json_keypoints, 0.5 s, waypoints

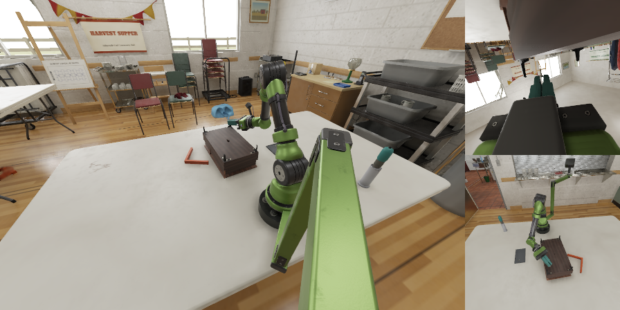R 383 -360 152, 95 -15 -26, 16 99 1, 6. Camera 16 421 561, 33 -73 -60, -91 -41 0
{"arm": {"points": [269.0, -341.6, 182.9, 381.3, -372.6, 151.5, 385.5, -347.0, 151.9]}}

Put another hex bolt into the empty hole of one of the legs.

{"arm": {"points": [268.1, -342.0, 173.9, 380.9, -370.0, 142.5, 384.2, -350.3, 142.8]}}
